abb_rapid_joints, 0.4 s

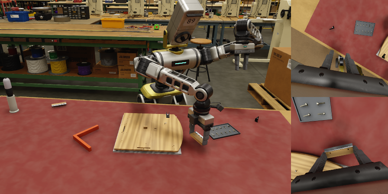R joints 107 20 -120 58 -63 80 117, 578 -173 46, 0 0 -100, 100 7 0, 79. L joints 121 48 -81 106 -69 106 -127, 393 190 257, 20 -4 -98, -17 -99 0, 36. Torso joints 232. Base. Camera 1275 -713 628, -84 35 -42, 39 92 0
T_ROB_R: MoveAbsJ [106.8,19.7,-119.5,57.6,-63.3,79.7,117.2], vmax, fine, tool0;
T_ROB_R: g_MoveTo 78.6;
T_ROB_L: MoveAbsJ [121.3,47.9,-81.3,106.2,-69.1,106.1,-126.9], vmax, fine, tool0;
T_ROB_L: g_MoveTo 35.7;
Set_torso [231.6];
Set_base [0.0,0.0,0.0];

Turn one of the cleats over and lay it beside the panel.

T_ROB_R: MoveAbsJ [105.0,19.2,-122.2,58.3,-63.0,75.4,117.6], vmax, fine, tool0;
T_ROB_R: g_MoveTo 69.2;
T_ROB_L: MoveAbsJ [121.3,47.8,-81.3,106.1,-69.0,106.2,-126.9], vmax, fine, tool0;
Set_torso [230.5];
Set_base [0.0,-0.1,0.0];
